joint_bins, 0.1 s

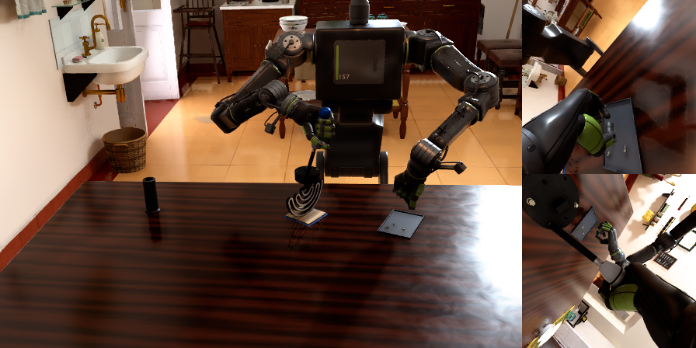R joints 38 42 -30 114 78 -55 -110, 528 -103 275, 89 35 -31, -43 86 -28, 0, tips 35 63 103, 20 36 69, 5 36 70, -9 31 65, -22 30 62. L joints 78 25 -104 67 115 -86 -144, 454 136 47, 10 -17 -98, 99 3 10, 0, tips 17 -36 106, 18 -58 108, 6 -44 74, -10 -40 66, -21 -39 60. Torso joints 432. Base. Camera 1986 -103 828, -91 -11 -40, -11 99 -4

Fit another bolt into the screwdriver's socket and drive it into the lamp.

139 122 119 122 123 115 135 0 128 128 128 128 128 128 128 128 128 128 128 128 128 128 128 128 128 128 128 128 128 128 1 128 128 128 128 128 128 128 128 128 128 128 128 128 128 128 128 128 128 128
